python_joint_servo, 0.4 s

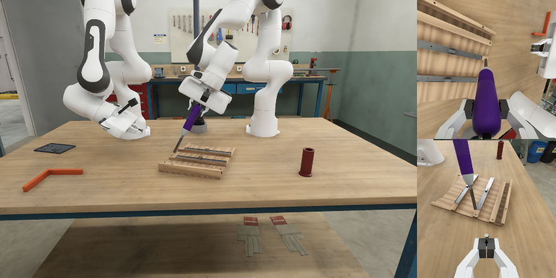R joints -1 7 1 150 77 62 26, 446 -226 903, 1 86 -51, 100 -1 0, 2. L joints 4 -4 48 148 68 16 -11, 386 -7 968, 11 -49 -86, -4 -87 49, 33. Camera 1343 5 1186, -94 4 -33, 4 100 0
right.servo_j([-0.021, 0.123, 0.009, 2.617, 1.343, 1.088, 0.453])
right.gripper.move(0.002)
left.servo_j([0.069, -0.071, 0.843, 2.584, 1.188, 0.277, -0.195])
left.gripper.move(0.033)

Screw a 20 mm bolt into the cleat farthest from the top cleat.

right.servo_j([0.073, 0.187, 0.106, 2.585, 1.523, 0.995, 0.429])
right.gripper.move(0.000)
left.servo_j([-0.082, -0.252, 0.792, 2.514, 0.905, 0.633, 0.020])
left.gripper.move(0.000)
